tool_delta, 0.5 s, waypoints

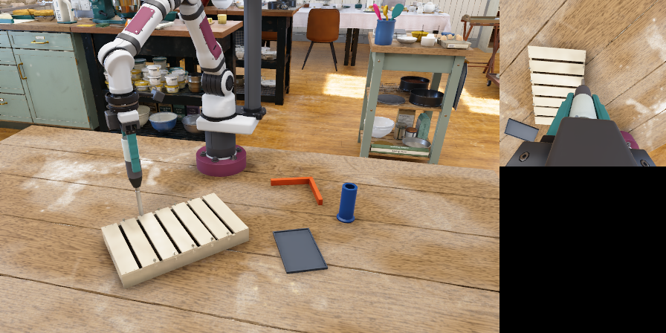R -279 423 811, 0 100 0, -50 0 86, 35. Camera 1376, 0 47 88, 100 0 0

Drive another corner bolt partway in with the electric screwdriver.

R524500502499483500466
